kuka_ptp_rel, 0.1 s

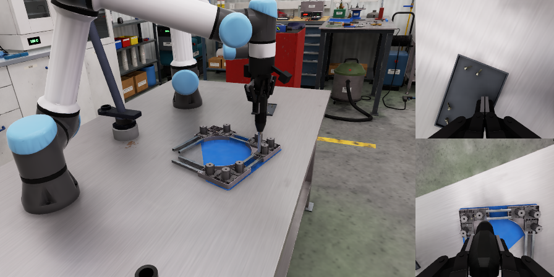R joints 28 22 87 109 89 48, 550 2 954, 0 1 -100, -34 -94 -1, 34. L joints -28 -1 144 143 87 -92, 422 449 798, 4 -4 -100, -90 -44 -1, 0. Camera 791 -895 1283, -39 81 -43, 91 41 -4

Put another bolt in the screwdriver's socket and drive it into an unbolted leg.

R: GRIP(24.6)
L: PTP_REL {A1 0.08, A2 0.04, A3 0.05, A4 0.10, A5 0.00, A6 0.09}
L: GRIP(0.2)
